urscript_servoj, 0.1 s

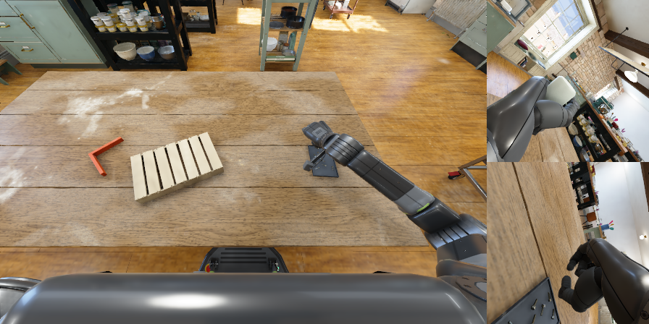R joints 31 52 -41 113 14 -54 15, 534 -277 807, 42 -34 -84, 83 53 20, 3, tips 18 34 107, 18 60 108, 6 43 74, -10 40 66, -21 39 59. L joints -17 70 44 63 128 -3 21, 419 847 1106, 100 0 7, 1 -99 -14, 0, tips 36 -65 102, 20 -35 72, 5 -34 72, -9 -30 68, -21 -28 67. Torso joints 247. Base. Head 0 53. Camera 104 3 1321, 53 0 -85, 0 -100 0
servoj([0.5324, 0.9079, -0.7163, 1.9781, 0.2414, -0.9510, 0.2636]) # right
rq_move(248) # right
set_thumb([0.018, 0.034, 0.107]) # right
set_index([0.018, 0.060, 0.108]) # right
set_middle([0.006, 0.043, 0.074]) # right
set_ring([-0.010, 0.040, 0.066]) # right
set_little([-0.021, 0.039, 0.059]) # right
servoj([-0.2938, 1.2183, 0.7689, 1.1039, 2.2398, -0.0573, 0.3723]) # left
rq_move(255) # left
set_thumb([0.036, -0.065, 0.102]) # left
set_index([0.020, -0.035, 0.072]) # left
set_middle([0.005, -0.034, 0.072]) # left
set_ring([-0.009, -0.030, 0.068]) # left
set_little([-0.021, -0.028, 0.067]) # left
set_torso([0.247])
set_base([0.000, 0.000, 0.0000])
set_head([0.0012, 0.9308])

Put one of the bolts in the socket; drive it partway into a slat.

servoj([0.5409, 0.9607, -0.7675, 1.9712, 0.2975, -0.8123, 0.1443]) # right
rq_move(247) # right
set_index([0.018, 0.061, 0.107]) # right
set_middle([0.006, 0.043, 0.075]) # right
set_ring([-0.010, 0.040, 0.065]) # right
servoj([-0.3128, 1.2272, 0.7735, 1.1029, 2.2432, -0.0547, 0.3801]) # left
set_thumb([0.034, -0.074, 0.096]) # left
set_index([0.020, -0.045, 0.054]) # left
set_middle([0.005, -0.043, 0.053]) # left
set_ring([-0.009, -0.042, 0.046]) # left
set_little([-0.022, -0.041, 0.044]) # left
set_base([0.000, 0.000, -0.0001])
